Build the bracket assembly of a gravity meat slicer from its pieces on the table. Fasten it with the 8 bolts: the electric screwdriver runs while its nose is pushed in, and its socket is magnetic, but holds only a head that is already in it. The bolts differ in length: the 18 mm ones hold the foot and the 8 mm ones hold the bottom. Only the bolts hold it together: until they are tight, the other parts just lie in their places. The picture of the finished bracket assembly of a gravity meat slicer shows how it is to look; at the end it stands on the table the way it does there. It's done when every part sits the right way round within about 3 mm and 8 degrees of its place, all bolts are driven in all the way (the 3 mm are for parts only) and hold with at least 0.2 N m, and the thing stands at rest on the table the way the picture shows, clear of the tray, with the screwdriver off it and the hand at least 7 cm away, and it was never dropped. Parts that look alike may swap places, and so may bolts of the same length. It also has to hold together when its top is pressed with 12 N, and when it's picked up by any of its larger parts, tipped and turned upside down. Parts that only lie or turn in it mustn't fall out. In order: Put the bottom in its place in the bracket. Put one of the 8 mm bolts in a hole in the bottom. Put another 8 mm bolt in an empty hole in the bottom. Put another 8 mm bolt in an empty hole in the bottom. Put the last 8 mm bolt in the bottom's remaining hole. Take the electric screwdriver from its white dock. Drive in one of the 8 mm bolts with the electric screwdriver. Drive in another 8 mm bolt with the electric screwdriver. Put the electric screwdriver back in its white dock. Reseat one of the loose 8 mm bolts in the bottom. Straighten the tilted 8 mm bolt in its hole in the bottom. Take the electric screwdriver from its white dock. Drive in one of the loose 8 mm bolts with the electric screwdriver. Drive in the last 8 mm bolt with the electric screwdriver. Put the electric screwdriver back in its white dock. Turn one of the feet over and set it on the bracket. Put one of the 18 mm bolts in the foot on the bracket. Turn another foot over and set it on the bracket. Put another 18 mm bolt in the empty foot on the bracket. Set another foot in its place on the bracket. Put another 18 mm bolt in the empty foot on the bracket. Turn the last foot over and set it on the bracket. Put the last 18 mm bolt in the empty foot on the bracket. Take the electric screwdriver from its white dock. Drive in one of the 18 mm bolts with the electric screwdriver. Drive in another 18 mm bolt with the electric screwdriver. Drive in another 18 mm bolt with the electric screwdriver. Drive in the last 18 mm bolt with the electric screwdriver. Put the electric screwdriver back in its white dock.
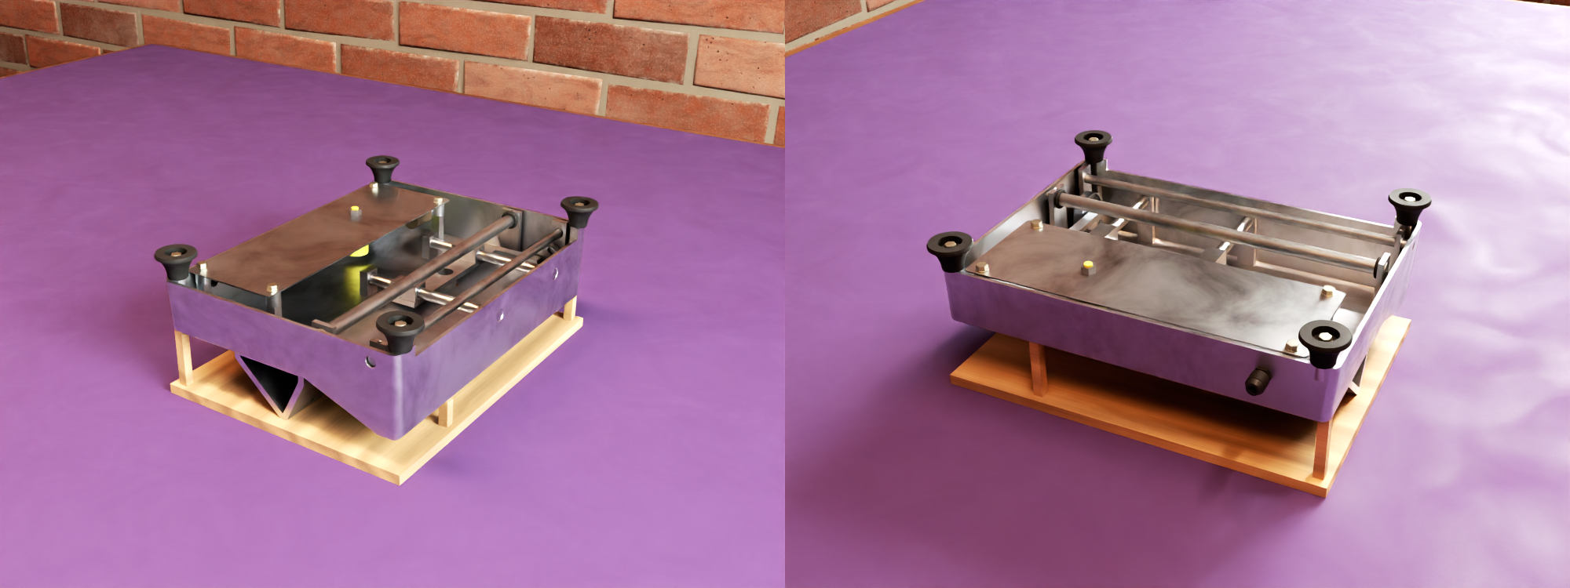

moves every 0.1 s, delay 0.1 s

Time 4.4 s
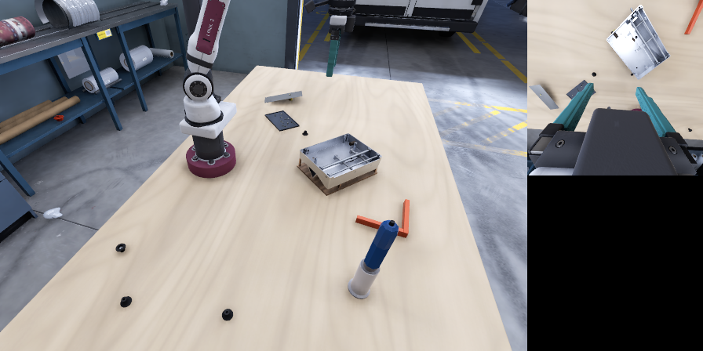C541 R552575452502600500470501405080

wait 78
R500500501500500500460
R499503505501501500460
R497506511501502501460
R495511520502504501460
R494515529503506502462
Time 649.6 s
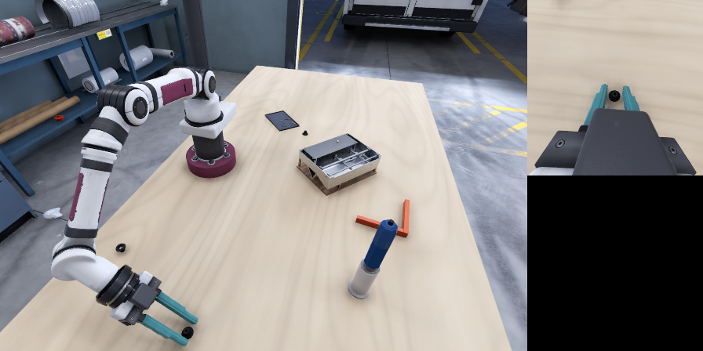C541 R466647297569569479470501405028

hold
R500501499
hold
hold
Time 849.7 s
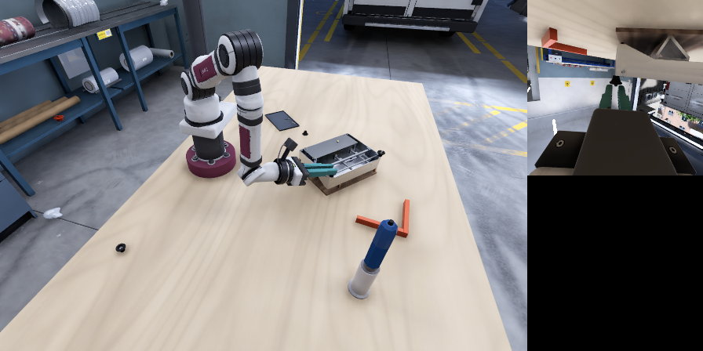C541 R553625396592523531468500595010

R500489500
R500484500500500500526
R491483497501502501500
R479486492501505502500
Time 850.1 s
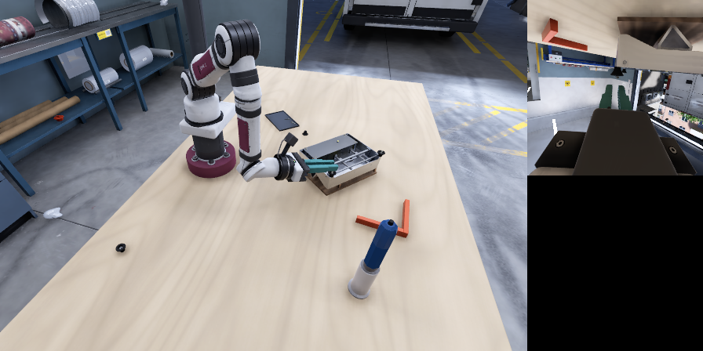C541 R553621396592523531468500595010

R466493486501508504500
R455502481501510505500
R449507479502512506500
R448508479502512507500
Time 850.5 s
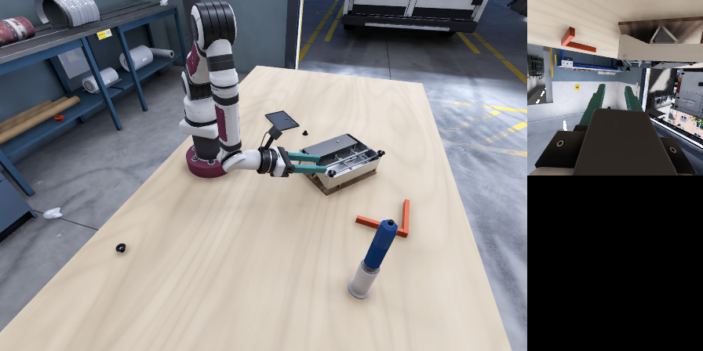C541 R539617390594528521479497598036

R448509480502512507500
R447510481502512507500
R447509480502512507500
R447508479502512508500
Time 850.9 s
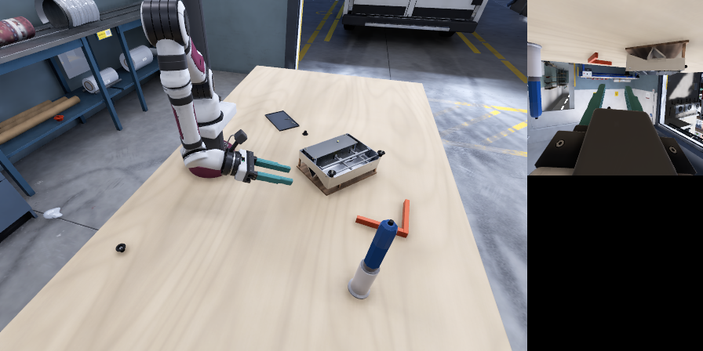C541 R517621382593536505497493600036

R446509479502512508500
R446510480501512507500
R446511480501512507500
R446511481502512508500
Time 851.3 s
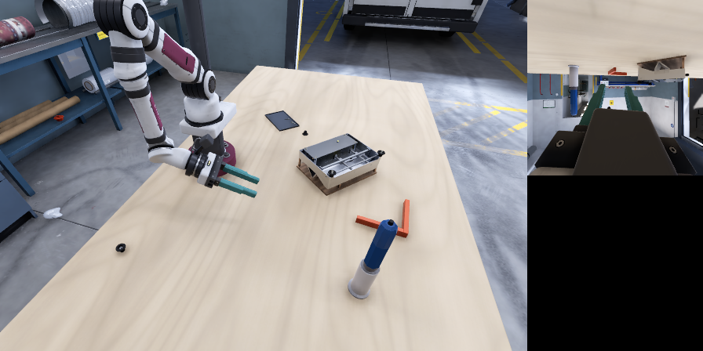C541 R492625372589545488518492598036

R446510481502512508500
R446509481502512508500
R446508480502513508500
R445508480502513508500
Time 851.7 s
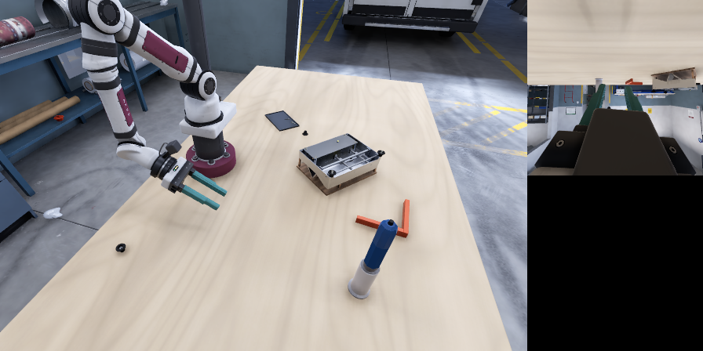C541 R472628366582553476533492594036

R445508480502512507500
R445508479502512507500
R445508479501513507500
R445508479501513508500
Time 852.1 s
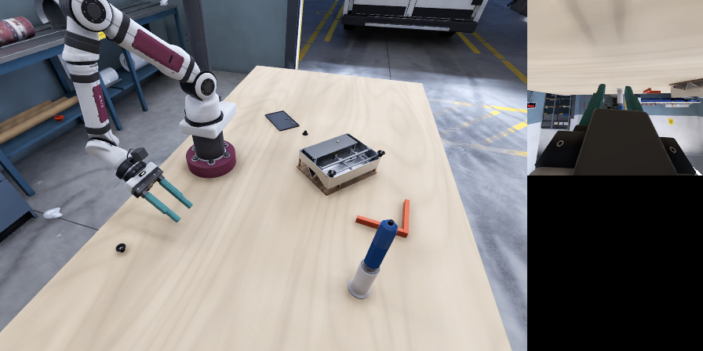C541 R449631357571561464549493587036

R445508479502513508500
R446507480502512507500
R450508483501512507500
R457508485501510506500
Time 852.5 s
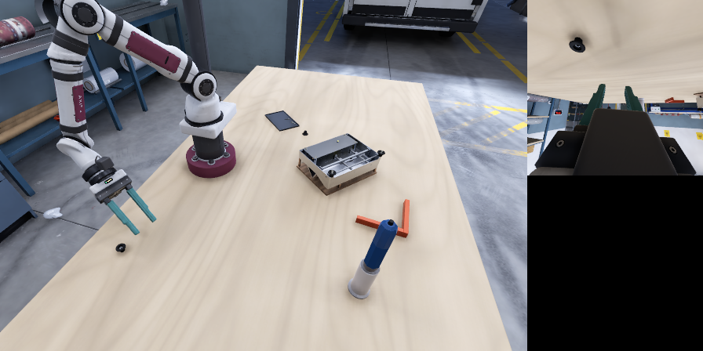C541 R424634348557568454565497576036

R467508489501508505500
R476508492501506504500
R485508495500504503500
R493509497
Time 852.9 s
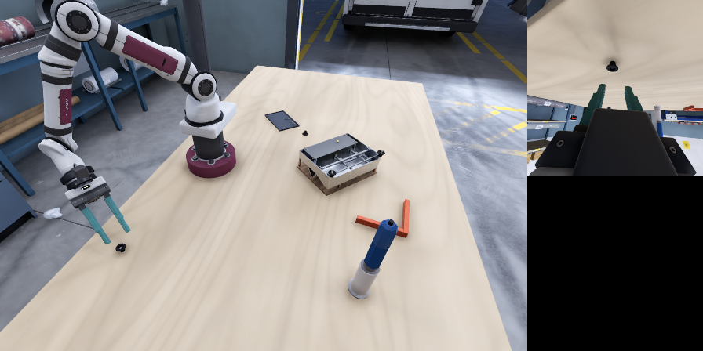C541 R411638344548572450573500569036

R498508498500502501500
R499505499500501501500
R501504500
R501504500
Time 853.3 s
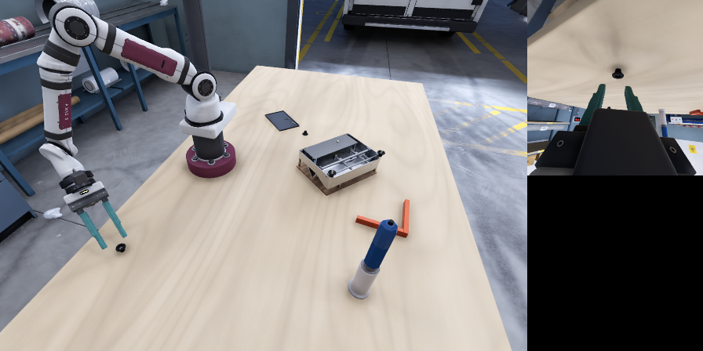C541 R410640343546572449574500567036

R501504500
hold
R500501500
hold
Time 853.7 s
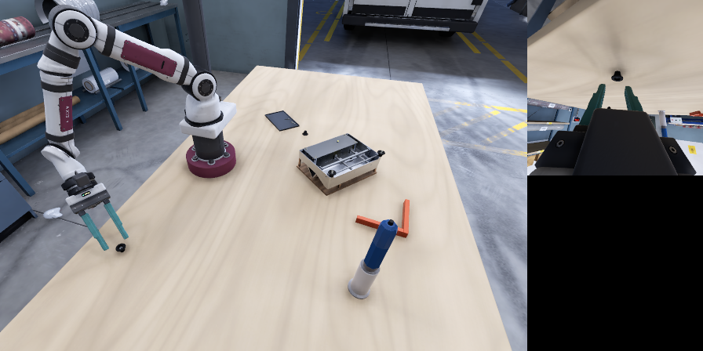C541 R411642343546572449574501567036

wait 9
R500500500500500500497
R501503500500500500507
R501508500
R501511500
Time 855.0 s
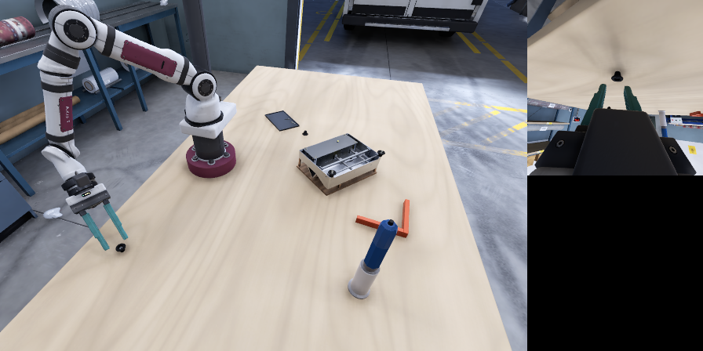C541 R411642343546572449574501567033

R501512501
R502509501
R501507500
R501504500
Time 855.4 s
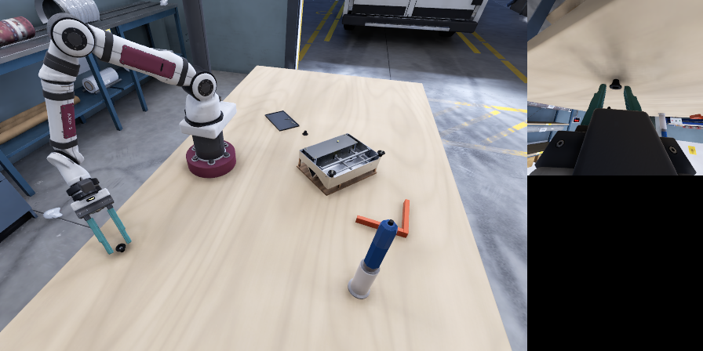C541 R411647344546572449574501567033

hold
hold
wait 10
R500500499
R500499499500500500494
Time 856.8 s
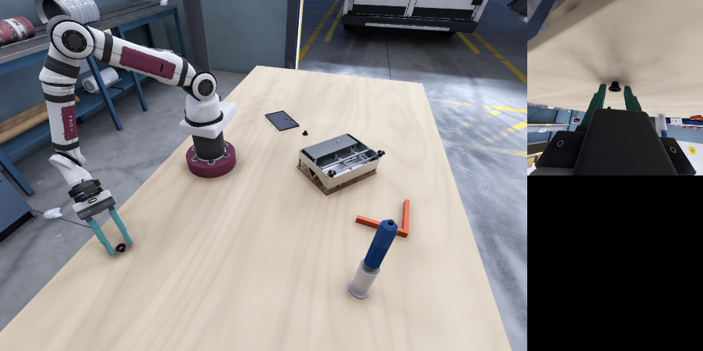C541 R412648344546572449574501567033

R500499499
hold
R500500500500500500494
hold
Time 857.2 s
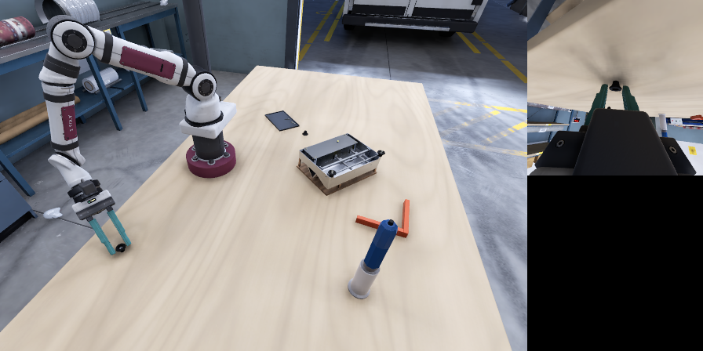C541 R412647343546572449574501567027

R500500500500500500494
hold
R500500500500500500494
hold
R499497500
